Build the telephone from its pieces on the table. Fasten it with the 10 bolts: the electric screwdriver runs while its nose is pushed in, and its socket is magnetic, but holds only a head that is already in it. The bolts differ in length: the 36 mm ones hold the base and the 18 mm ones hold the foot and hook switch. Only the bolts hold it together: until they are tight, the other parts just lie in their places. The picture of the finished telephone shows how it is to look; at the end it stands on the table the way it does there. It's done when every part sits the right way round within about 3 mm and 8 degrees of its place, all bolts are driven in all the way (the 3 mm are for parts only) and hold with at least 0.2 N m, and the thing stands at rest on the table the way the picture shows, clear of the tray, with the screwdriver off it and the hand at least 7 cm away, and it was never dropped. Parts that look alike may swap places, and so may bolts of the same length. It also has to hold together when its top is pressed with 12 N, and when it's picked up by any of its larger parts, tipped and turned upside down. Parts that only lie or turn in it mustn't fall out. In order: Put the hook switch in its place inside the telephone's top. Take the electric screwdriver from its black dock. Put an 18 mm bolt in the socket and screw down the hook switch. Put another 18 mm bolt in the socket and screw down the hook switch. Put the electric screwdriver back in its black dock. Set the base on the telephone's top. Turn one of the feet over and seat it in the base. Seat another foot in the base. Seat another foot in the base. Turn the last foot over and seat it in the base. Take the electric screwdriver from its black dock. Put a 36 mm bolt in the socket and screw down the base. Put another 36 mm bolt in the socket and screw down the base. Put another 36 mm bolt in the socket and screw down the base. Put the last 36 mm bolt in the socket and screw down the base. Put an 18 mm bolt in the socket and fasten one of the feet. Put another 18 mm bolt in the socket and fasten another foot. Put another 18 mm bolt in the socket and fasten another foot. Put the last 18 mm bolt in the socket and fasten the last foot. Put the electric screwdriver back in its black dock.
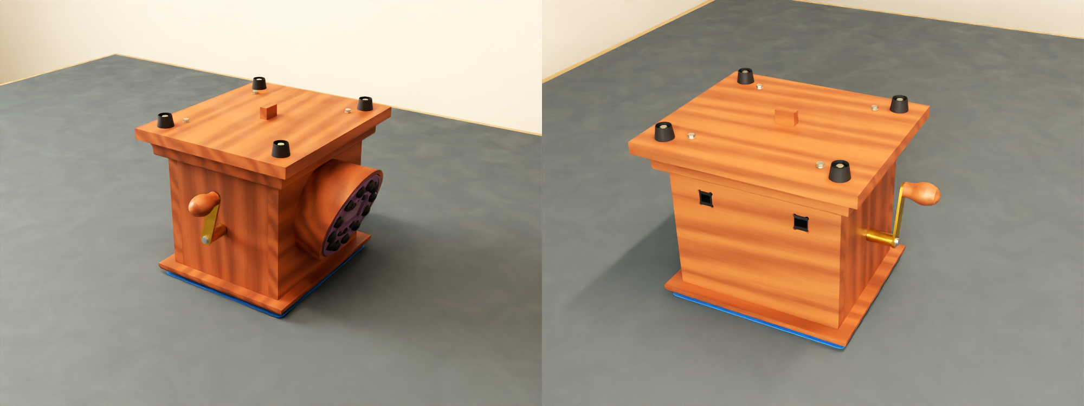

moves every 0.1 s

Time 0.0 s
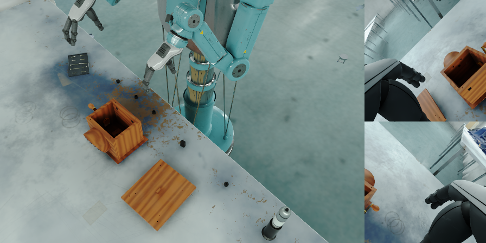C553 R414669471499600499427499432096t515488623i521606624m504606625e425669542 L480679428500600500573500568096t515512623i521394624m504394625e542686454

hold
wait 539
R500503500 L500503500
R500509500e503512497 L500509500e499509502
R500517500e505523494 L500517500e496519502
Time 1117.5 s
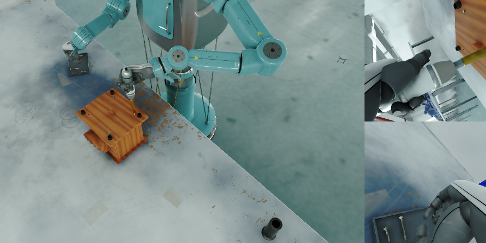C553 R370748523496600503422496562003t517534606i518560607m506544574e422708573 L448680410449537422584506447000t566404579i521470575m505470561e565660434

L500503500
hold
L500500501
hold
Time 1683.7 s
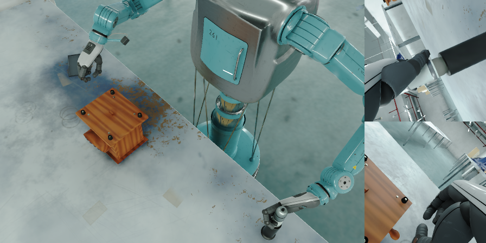C553 R416698447490599487441483421003t518534607i518560608m506543574e448683538 L572722318471537412595505470000t564404579i523420597m504410609e648669401

L507501501t500505506i502485503m500490506
L507497499t502504504i502490504m501502503
L506491499i499501506m501509500
L504484499i498508506m501511498
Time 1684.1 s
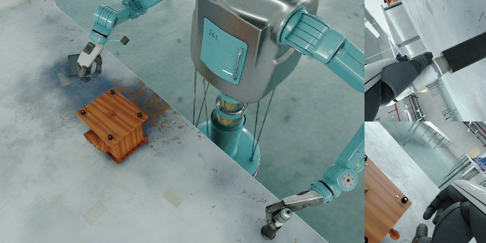C553 R416698447490599487441483421003t518534607i518560608m506543574e448683538 L575720318471537412596504471000t566408583i525411602m505411612e649667402

L502478499i498510504m500507499
L501473499t499500500
L501469499t499499500
L500464499t499499499i500501500m500501500
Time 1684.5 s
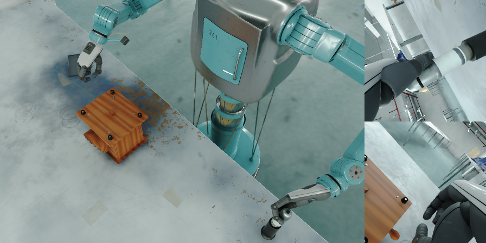C553 R416698447490599487441483421003t518534607i518560608m506543574e448683538 L575708318471537412595504471000t566408583i523419605m505415611e653659402

L499464500t500498499
L499468501t499497497
L500471501
L500477500
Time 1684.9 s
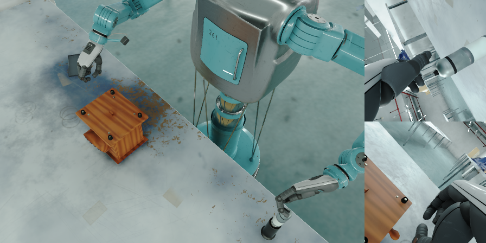C553 R416698447490599487441483421003t518534607i518560608m506543574e448683538 L575695319471537412595504470000t565405581i523419605m505416611e655650402

L501483499
L501491499
L500496500
hold
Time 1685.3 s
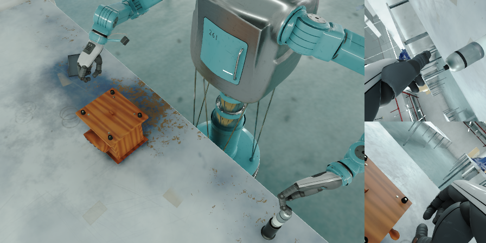C553 R416698447490599487441483421003t518534607i518560608m506543574e448683538 L575691318471537412595504471000t564405580i523419605m505416611e656650404

hold
hold
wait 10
R500499501
R498488506
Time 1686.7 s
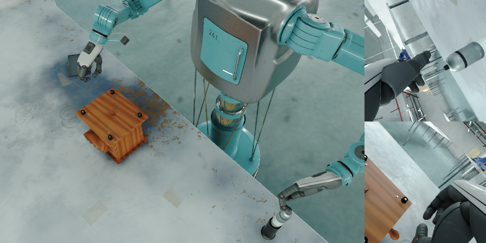C553 R416698447490599487441484421003t518534607i518560608m506543574e448683538 L575691318471537412595504471000t564405580i523419605m505416611e656650404

R495474513
R493465518
R494464519
R496475513
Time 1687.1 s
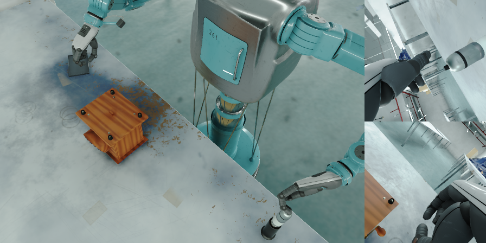C553 R413684454490599487441483421003t518534607i518560608m506543574e445677542 L575691318471537412595504471000t564405580i523419605m505416611e656650404

hold
hold
hold
hold
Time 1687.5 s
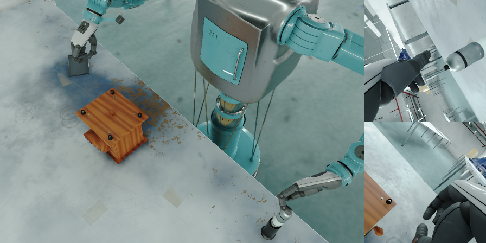C553 R413683454490599487441483421003t518534607i518560608m506543574e444675542 L575691318471537412595504471000t564405580i523419605m505416611e656650404

hold
hold
hold
hold
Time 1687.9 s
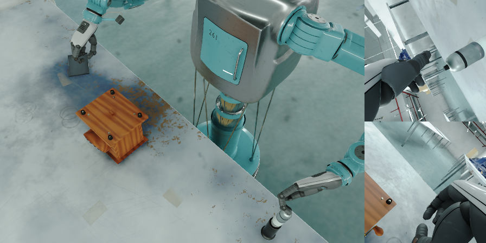C553 R413683454490599487441483421003t518534607i518560608m506543574e444675542 L575691318471537412595504471000t564405580i523419605m505416611e656650404

hold
hold
hold
hold
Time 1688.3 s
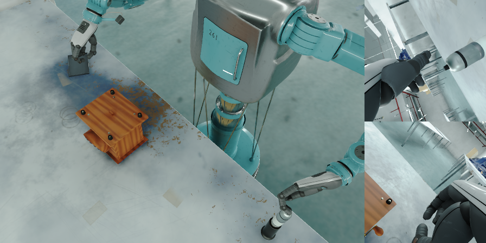C553 R413683454490599487441483421003t518534607i518560608m506543574e444675542 L575691318471537412595504471000t564405580i523419605m505416611e656650404

done
